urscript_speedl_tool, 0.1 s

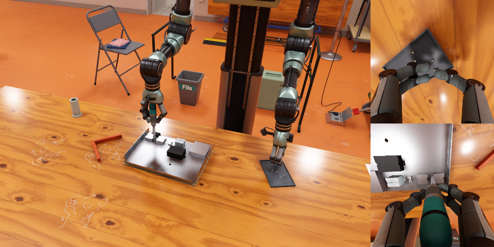R -121 701 1041, -1 100 0, -93 -1 37, 19, tips 0 -18 145, 12 19 146, -12 16 146. L 387 799 896, 4 99 -13, 56 8 83, 7, tips 0 13 130, 12 -11 131, -12 -11 130. Base. Camera 827, 1 57 82, 100 -2 0

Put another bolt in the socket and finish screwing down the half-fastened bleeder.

speedl(in_tool([0.000, -0.010, 0.025, 0.00, 0.00, 0.00]), a=5) # right
rq_move(247) # right
set_thumb([0.000, 0.000, 0.000]) # right
set_index([0.000, 0.000, 0.000]) # right
set_middle([0.000, 0.000, 0.000]) # right
speedl(in_tool([0.000, 0.000, 0.000, 0.00, 0.00, 0.00]), a=5) # left
rq_move(241) # left
set_thumb([0.000, 0.000, 0.000]) # left
set_index([0.000, 0.000, 0.000]) # left
set_middle([0.000, 0.000, 0.000]) # left
set_base([0.000, 0.000, 0.00])
